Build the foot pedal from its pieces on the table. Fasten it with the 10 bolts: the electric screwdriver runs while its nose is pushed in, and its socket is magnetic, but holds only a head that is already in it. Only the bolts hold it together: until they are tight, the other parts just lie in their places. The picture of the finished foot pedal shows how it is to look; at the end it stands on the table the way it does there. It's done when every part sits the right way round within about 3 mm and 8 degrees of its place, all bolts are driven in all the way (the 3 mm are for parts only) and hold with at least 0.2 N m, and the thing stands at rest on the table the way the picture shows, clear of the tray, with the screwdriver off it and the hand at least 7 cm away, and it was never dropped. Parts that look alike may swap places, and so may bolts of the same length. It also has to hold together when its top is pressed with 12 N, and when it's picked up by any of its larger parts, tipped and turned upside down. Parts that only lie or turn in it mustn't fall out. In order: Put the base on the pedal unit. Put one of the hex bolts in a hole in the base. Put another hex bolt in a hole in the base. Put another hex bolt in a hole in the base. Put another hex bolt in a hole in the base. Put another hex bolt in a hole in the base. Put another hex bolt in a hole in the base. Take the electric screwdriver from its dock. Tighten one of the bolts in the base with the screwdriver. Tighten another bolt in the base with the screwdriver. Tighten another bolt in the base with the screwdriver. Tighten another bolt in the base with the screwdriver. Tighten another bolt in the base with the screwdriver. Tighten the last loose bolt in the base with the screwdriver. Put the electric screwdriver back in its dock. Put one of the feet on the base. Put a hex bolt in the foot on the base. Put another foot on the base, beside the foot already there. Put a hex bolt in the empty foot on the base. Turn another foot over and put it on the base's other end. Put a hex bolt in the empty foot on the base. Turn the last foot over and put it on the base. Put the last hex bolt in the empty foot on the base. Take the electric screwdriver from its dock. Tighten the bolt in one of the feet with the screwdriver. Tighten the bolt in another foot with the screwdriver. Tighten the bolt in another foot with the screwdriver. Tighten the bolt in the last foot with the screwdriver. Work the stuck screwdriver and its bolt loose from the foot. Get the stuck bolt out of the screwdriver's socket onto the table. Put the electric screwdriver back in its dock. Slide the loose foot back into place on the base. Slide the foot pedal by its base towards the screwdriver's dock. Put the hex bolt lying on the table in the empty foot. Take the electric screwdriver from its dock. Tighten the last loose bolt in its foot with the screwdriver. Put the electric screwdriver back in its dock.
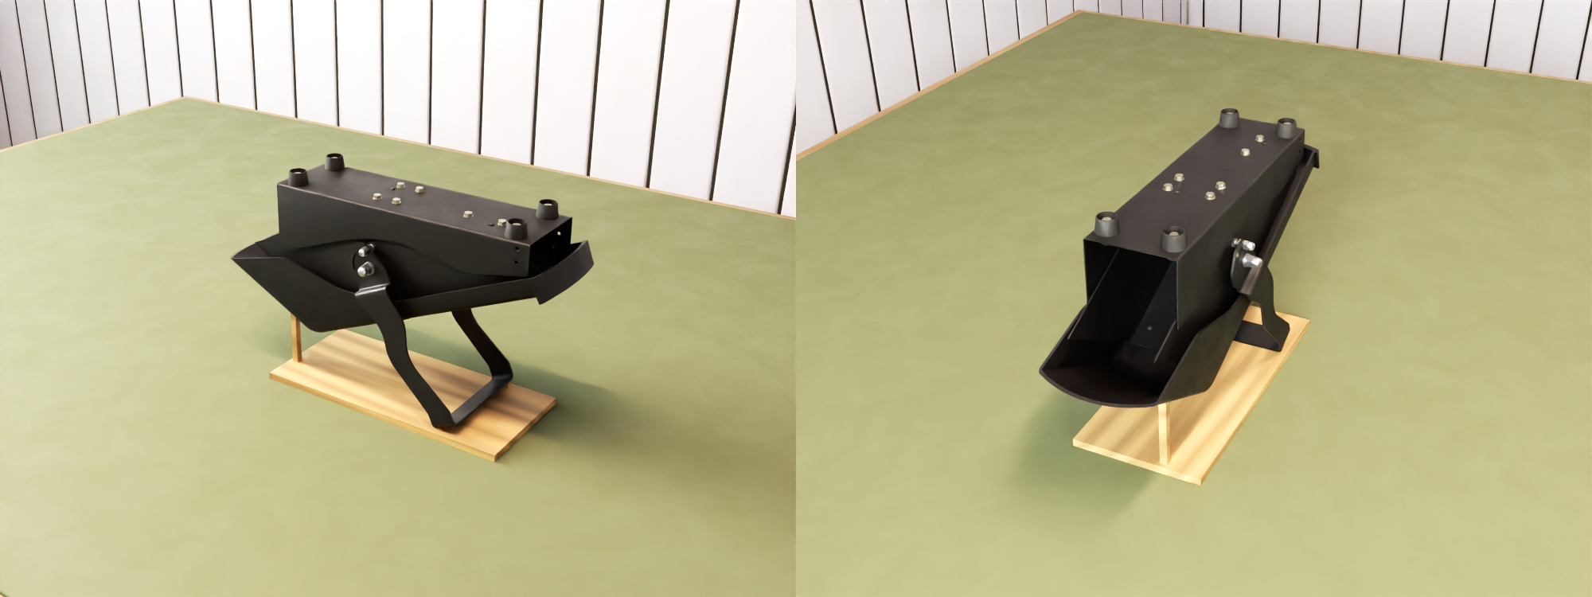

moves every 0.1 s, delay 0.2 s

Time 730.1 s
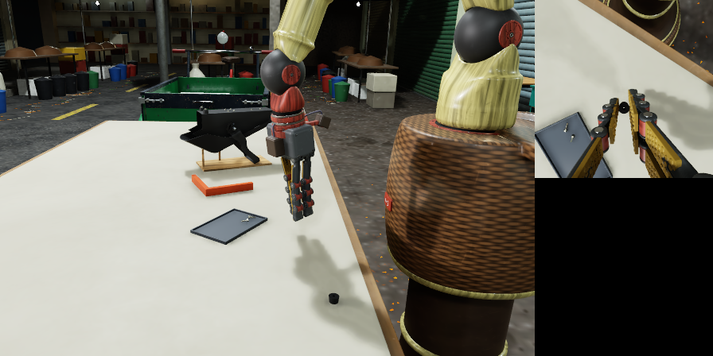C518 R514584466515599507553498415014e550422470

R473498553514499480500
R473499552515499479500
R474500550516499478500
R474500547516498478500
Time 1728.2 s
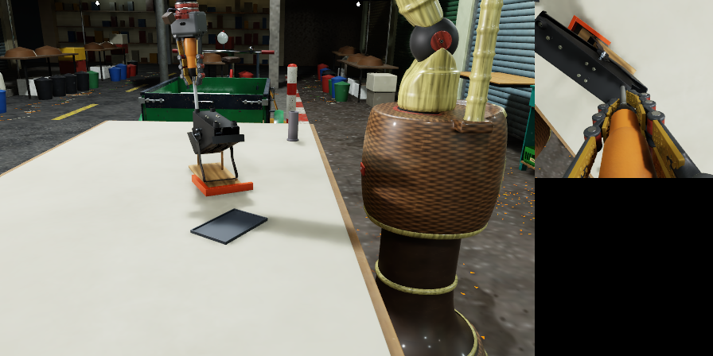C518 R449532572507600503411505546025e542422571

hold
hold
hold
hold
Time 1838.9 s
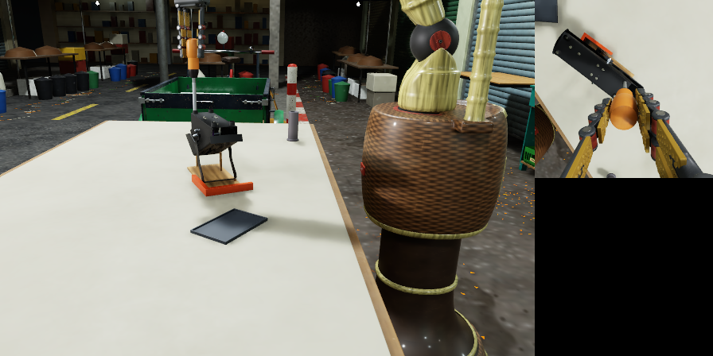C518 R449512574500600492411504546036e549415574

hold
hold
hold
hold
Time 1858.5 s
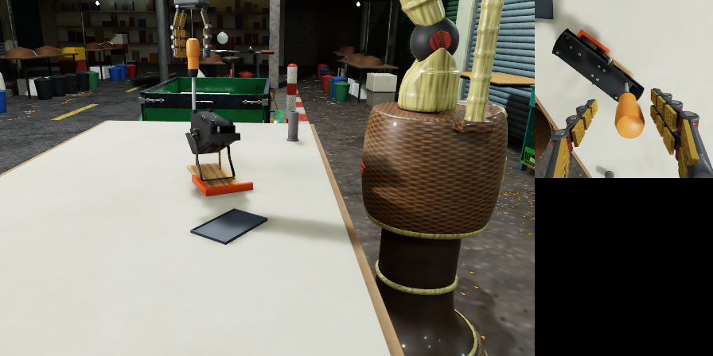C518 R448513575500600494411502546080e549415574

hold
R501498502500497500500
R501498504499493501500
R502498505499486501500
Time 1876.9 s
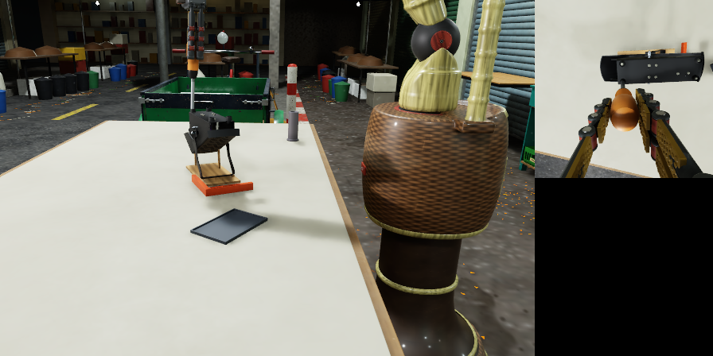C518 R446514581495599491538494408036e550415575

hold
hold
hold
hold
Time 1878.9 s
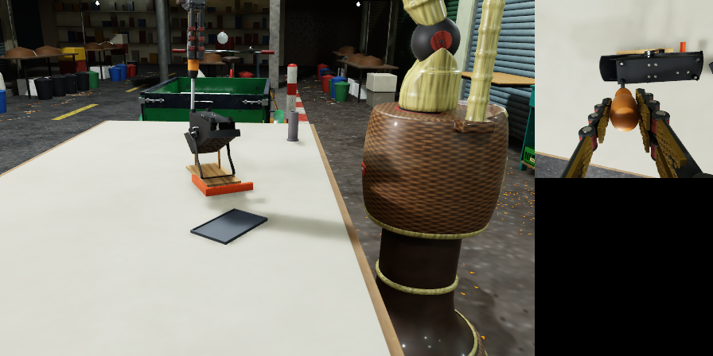C518 R446514582494599491538493408036e550415575

hold
hold
hold
hold
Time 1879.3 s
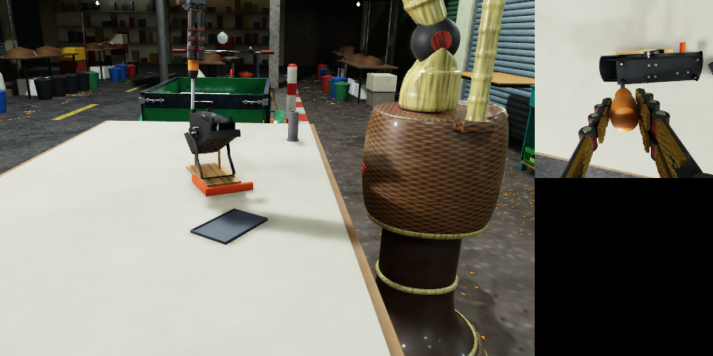C518 R446514581495599490538493408036e550415575

hold
hold
hold
hold
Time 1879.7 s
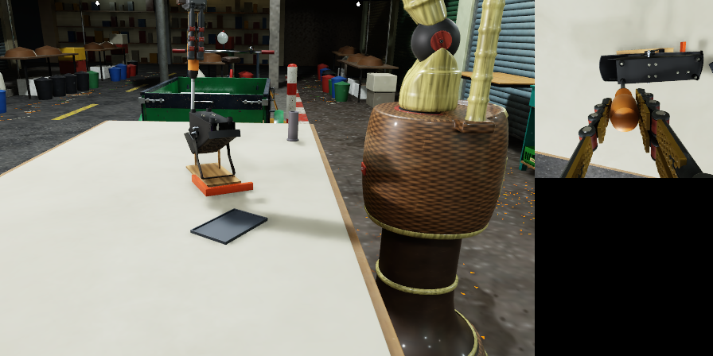C518 R446514581494599490538493408036e550415575

hold
hold
hold
hold
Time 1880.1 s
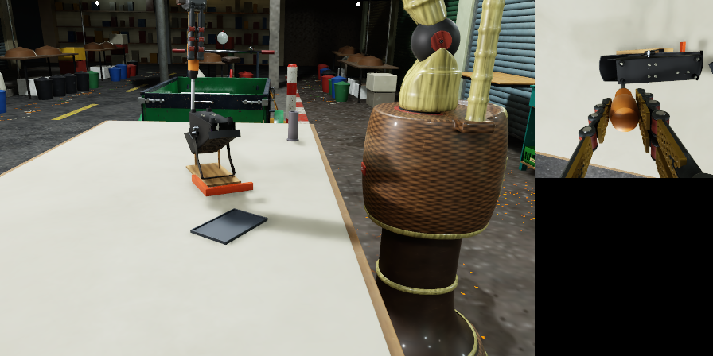C518 R446514581495599490538493408036e550415575

hold
hold
hold
hold
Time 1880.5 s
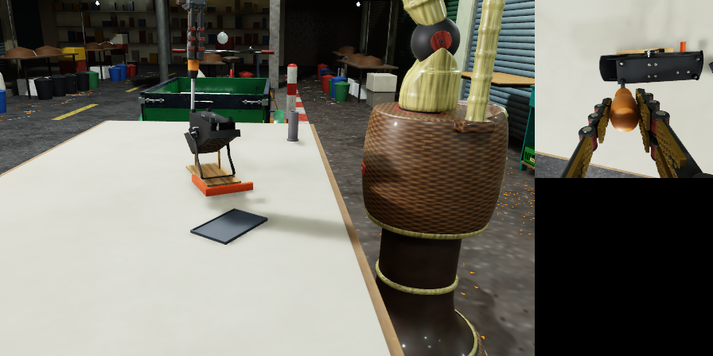C518 R446514581494599490538493408036e550415575

hold
hold
hold
hold
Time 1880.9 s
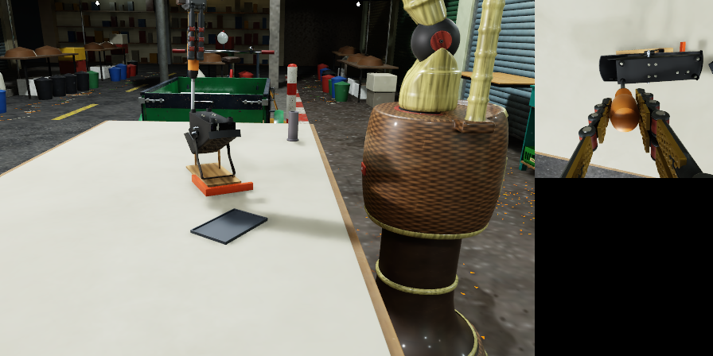C518 R446514581494599490538493408036e550415575

hold
hold
R504509501
R504508501
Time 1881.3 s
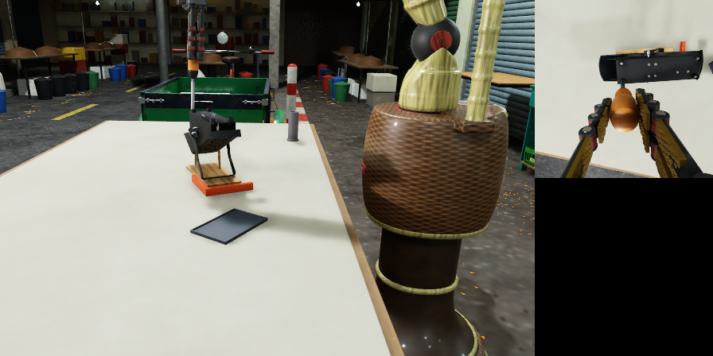C518 R446514581494599490538493408036e550415575

hold
hold
hold
hold
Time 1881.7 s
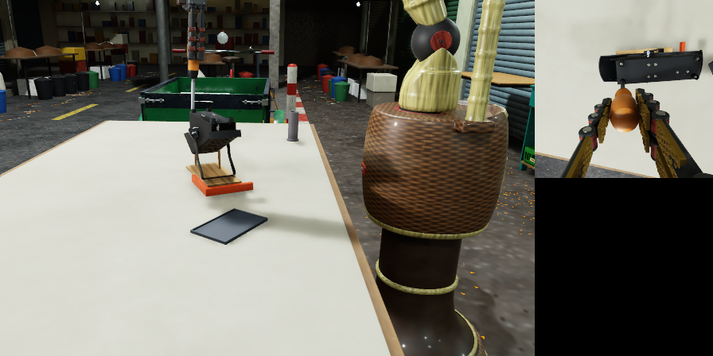C518 R447514581494599490537493408036e550415575

hold
hold
hold
hold
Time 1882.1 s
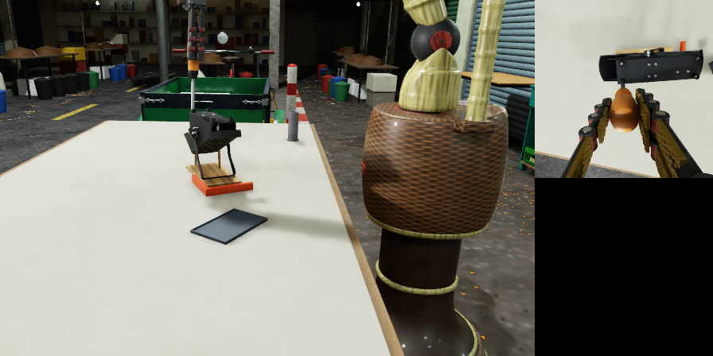C518 R447514581494599490537493408036e550415575

hold
hold
hold
hold
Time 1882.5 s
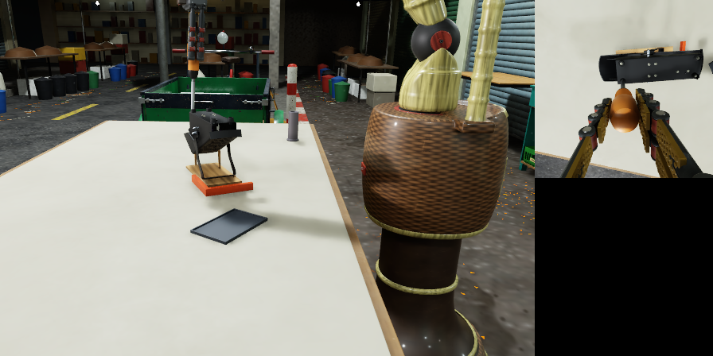C518 R447514581494599490537493408036e550415575

hold
hold
hold
hold
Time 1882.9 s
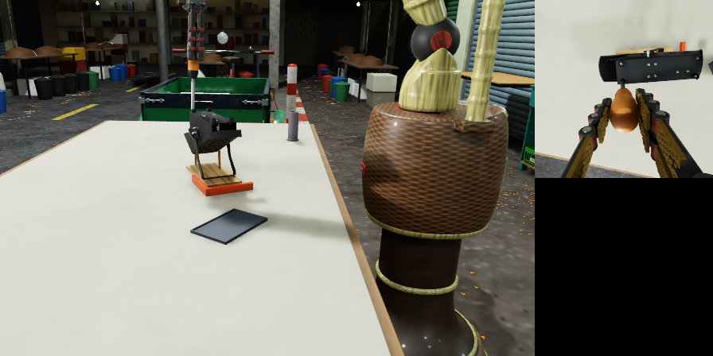C518 R447514581495599490538493408036e550416575

hold
R503507501
hold
hold
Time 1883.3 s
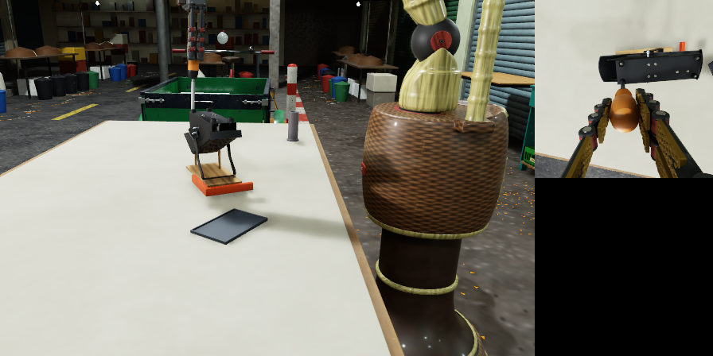C518 R446514581495599490537493408036e550416575

hold
hold
hold
hold
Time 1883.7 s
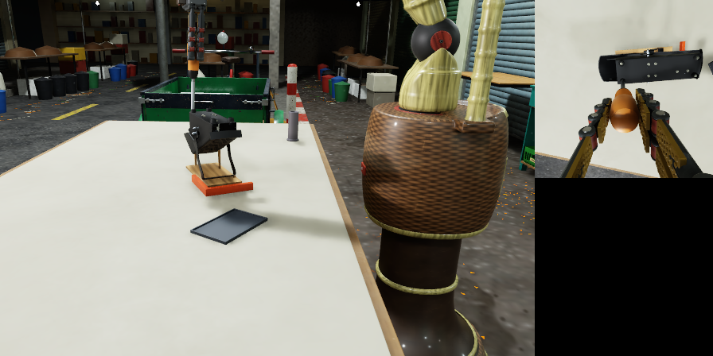C518 R446514581494599490537493408036e550415575

hold
hold
hold
hold
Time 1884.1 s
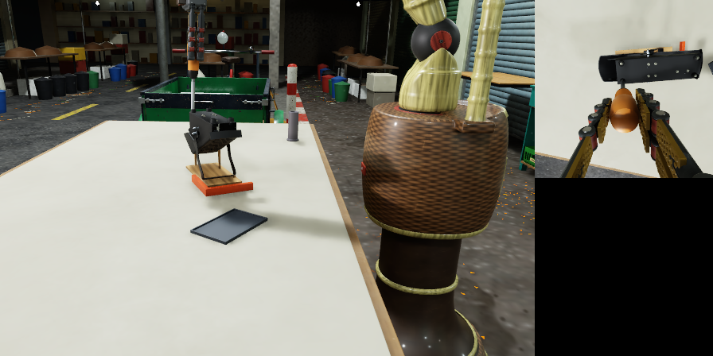C518 R446514581494599490538493408036e550415575

hold
hold
hold
hold
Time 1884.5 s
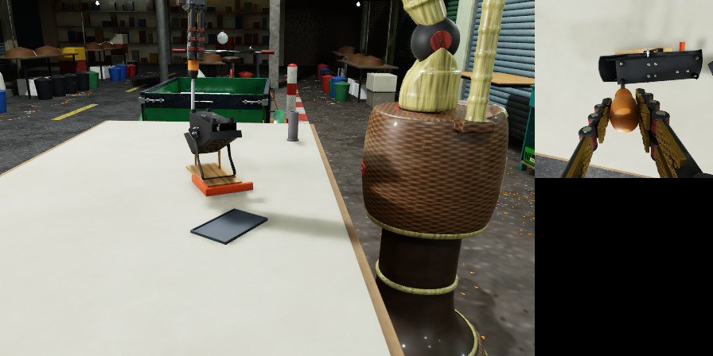C518 R446514581495599490537492408036e550416575

hold
hold
hold
hold
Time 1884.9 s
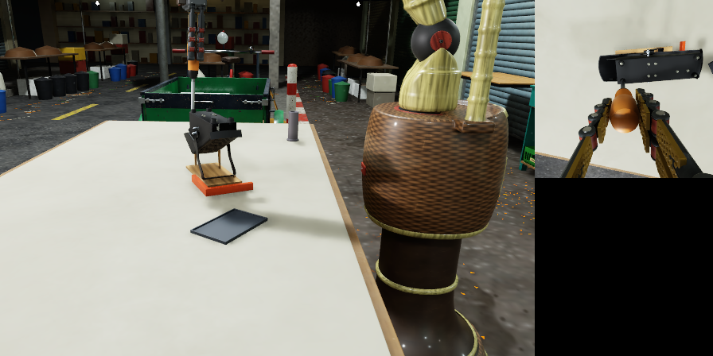C518 R446514582494599490537493408036e550415575

hold
hold
hold
hold
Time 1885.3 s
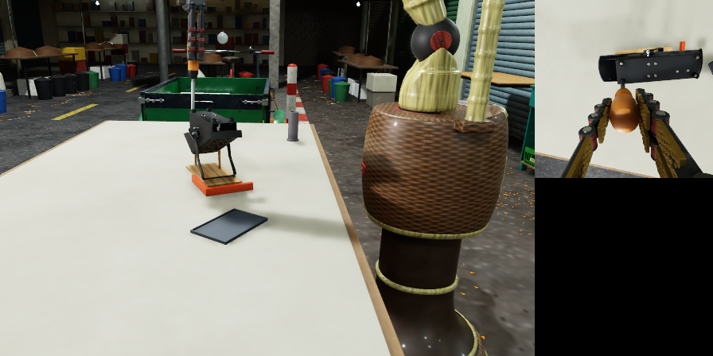C518 R446514582494599490537493408036e550415575

hold
hold
hold
hold
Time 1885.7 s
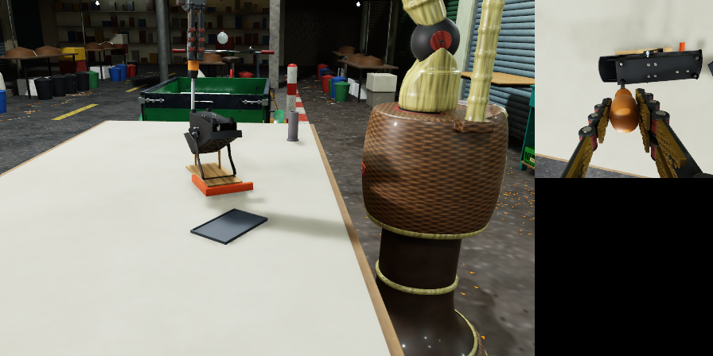C518 R446515581495599490537492408036e550416575

hold
hold
hold
hold
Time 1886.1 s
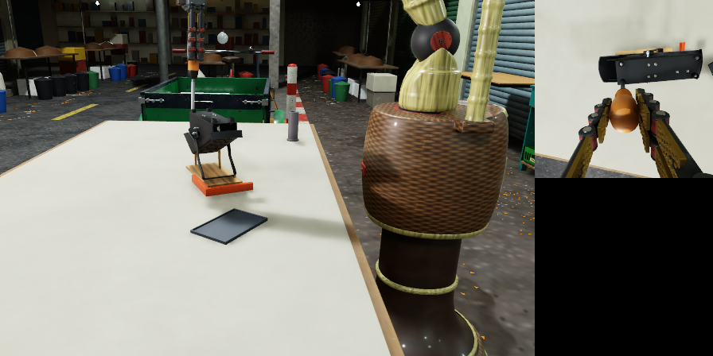C518 R447515581495599490538493408036e550416575

hold
hold
hold
hold
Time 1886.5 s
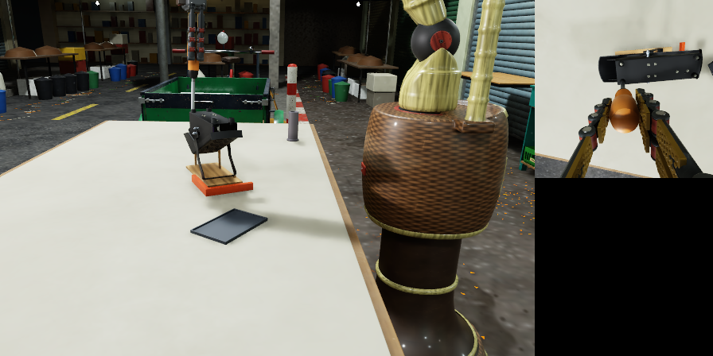C518 R446515581495599490538493408036e550416575

hold
hold
hold
hold
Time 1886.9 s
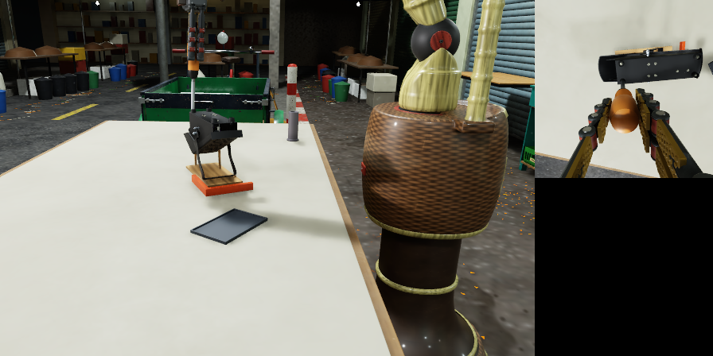C518 R447515581494599489538492408036e550415575

hold
hold
hold
hold
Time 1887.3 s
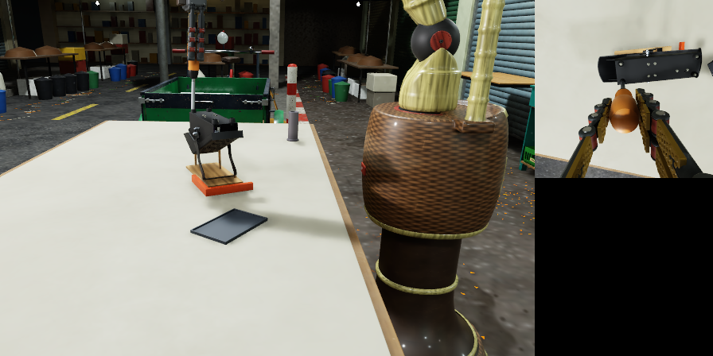C518 R447515581495599489537492408036e550416576

hold
hold
R502506500
R503506498501500498500
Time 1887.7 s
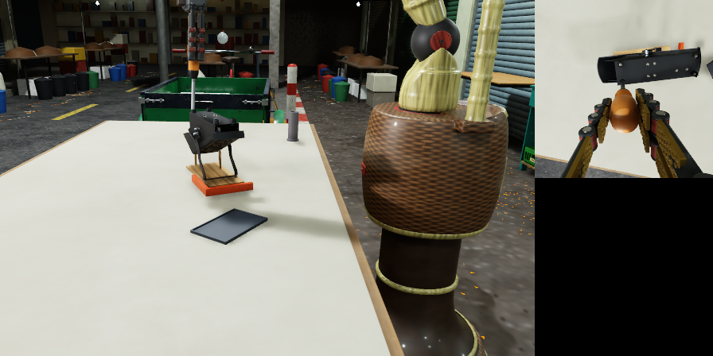C518 R447515581496599489537492408036e550416576

R503506496
R503506496501500498500
R503506497501500497500
R503506496
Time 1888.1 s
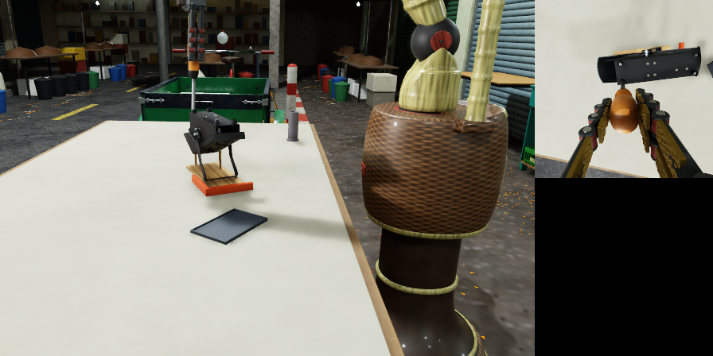C518 R447515580495599490538493408036e550415575

R504506495501500498500
R504506495
R503506495501500497500
hold
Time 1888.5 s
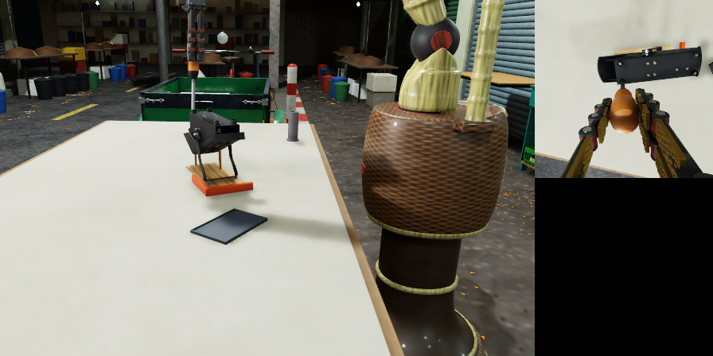C518 R447515579495600492537494407036e550415574

hold
hold
hold
hold
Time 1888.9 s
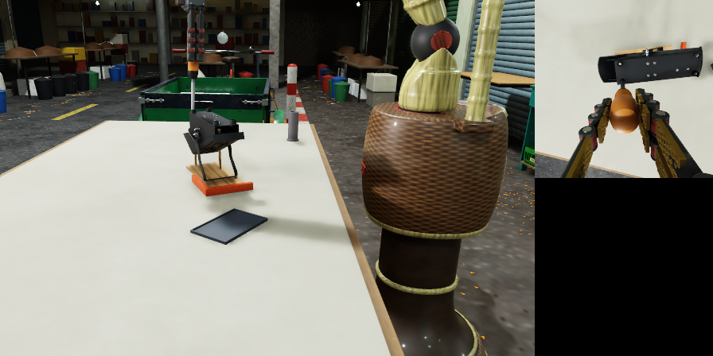C518 R447515578495600494537496407036e550415573

hold
hold
hold
hold
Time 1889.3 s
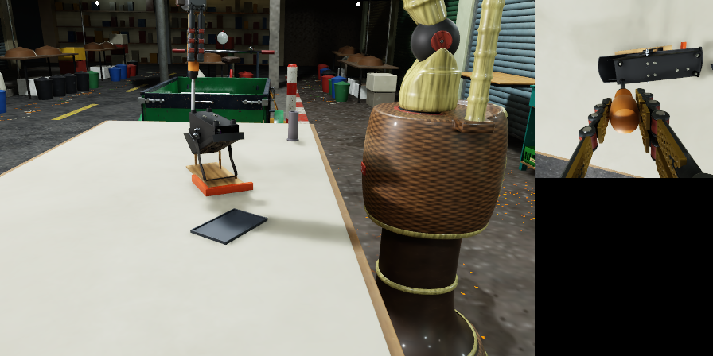C518 R447515578494600493537496407036e551415573

hold
hold
hold
hold
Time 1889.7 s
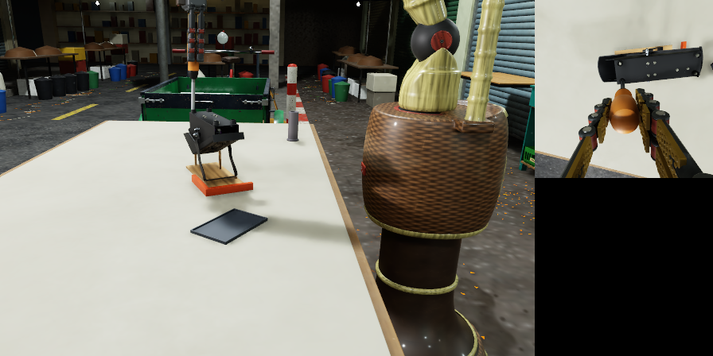C518 R447515578494600493537496407036e551415573

hold
hold
hold
hold
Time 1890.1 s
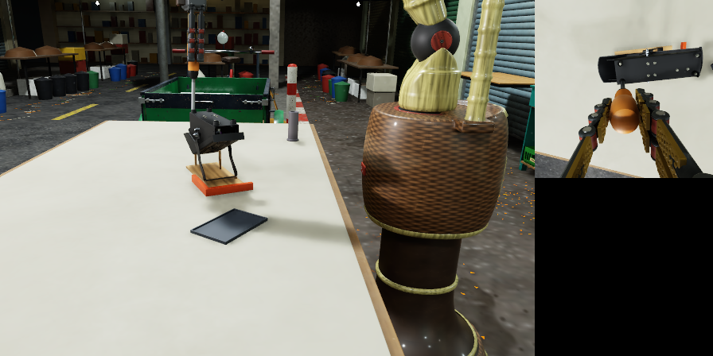C518 R447515578495600494537496407036e551415573

hold
hold
hold
hold
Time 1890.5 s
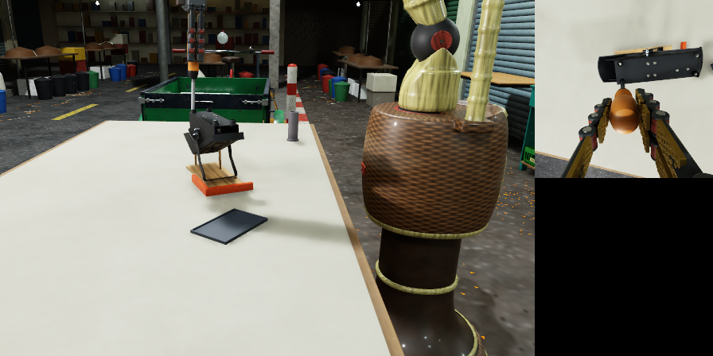C518 R447515578494600493537496407036e551415573

hold
hold
R504506498
hold
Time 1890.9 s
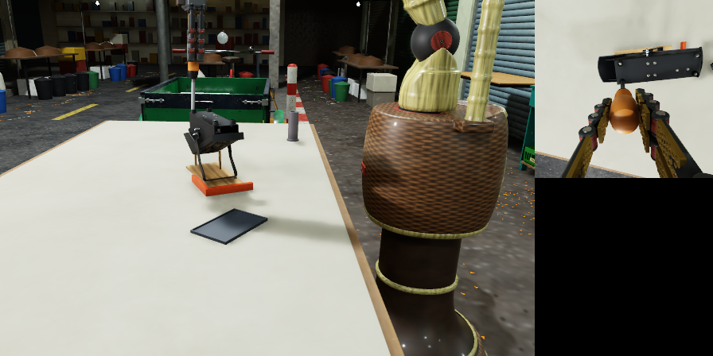C518 R447515578495600493537496407036e550415573

R504505498
R503505498500500497500
hold
R503505497501500497500
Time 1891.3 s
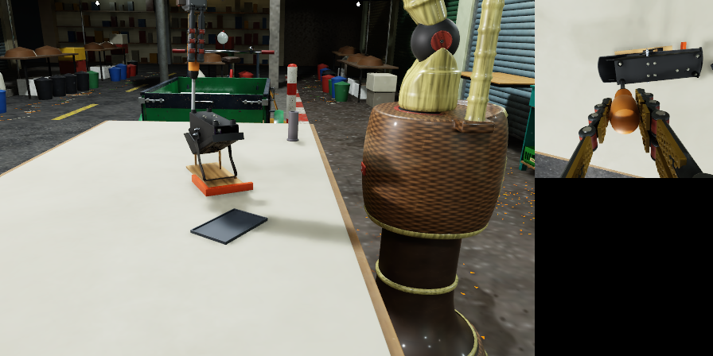C518 R447515578494600493537496407036e551415573

hold
R503505498
hold
hold
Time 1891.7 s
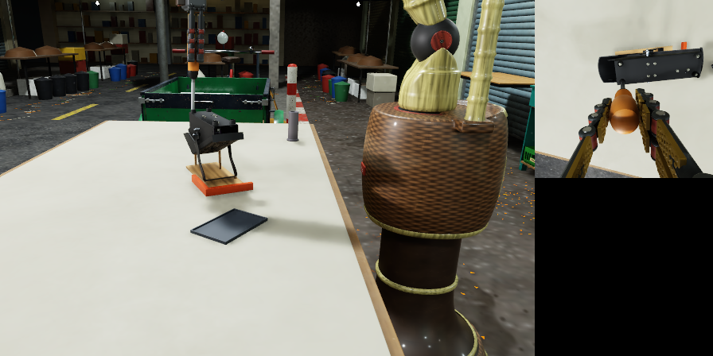C518 R447515578495600494537497407036e551415573

hold
hold
hold
hold
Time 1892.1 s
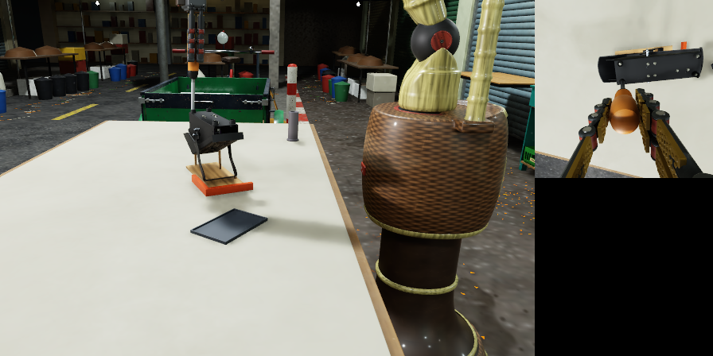C518 R447515578495600494537496407036e551415573

hold
hold
hold
hold
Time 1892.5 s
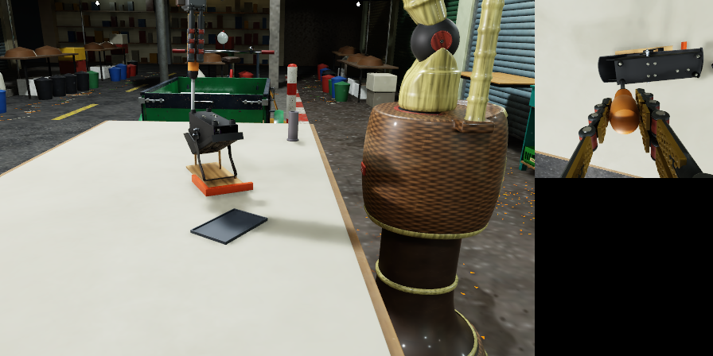C518 R447515578494600494537497407036e551415573

hold
hold
hold
hold
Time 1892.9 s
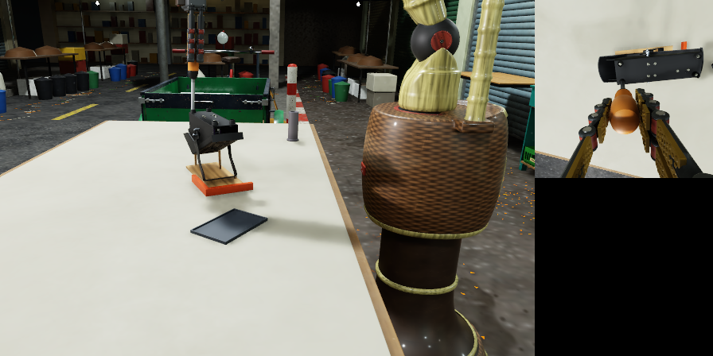C518 R447515578494600494537497407035e551415573

hold
hold
hold
hold
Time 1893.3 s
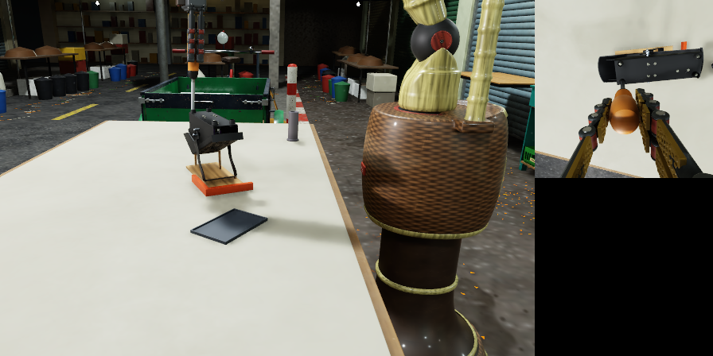C518 R447515578494600494537496407036e551415573

hold
hold
hold
hold
